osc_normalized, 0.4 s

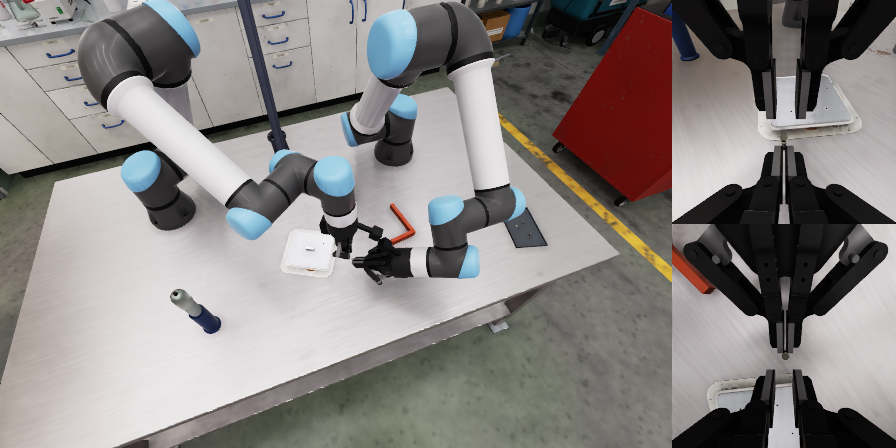R 478 71 123, 5 7 -100, 82 -57 1, 14. L 503 104 75, -52 -74 -42, -82 57 0, 2. Camera 871 -69 829, -56 16 -81, 33 94 -4

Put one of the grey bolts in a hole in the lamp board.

[0.016, 0.027, -0.044, 0.000, 0.000, 0.000, 0.66, 0.000, 0.001, 0.000, 0.000, 0.000, 0.000, 1.00]
